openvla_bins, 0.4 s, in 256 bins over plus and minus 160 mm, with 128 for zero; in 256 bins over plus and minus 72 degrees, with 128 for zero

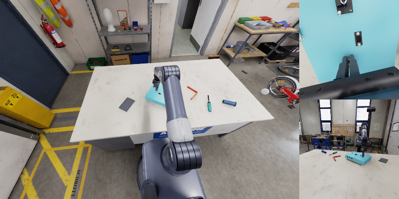R 73 -106 1016, -1 59 80, -31 76 -57, 6. Base. Head -6 54. Camera 842, 0 -59 -81

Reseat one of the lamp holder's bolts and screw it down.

128 128 128 128 83 66 0 128 128 128 128 128
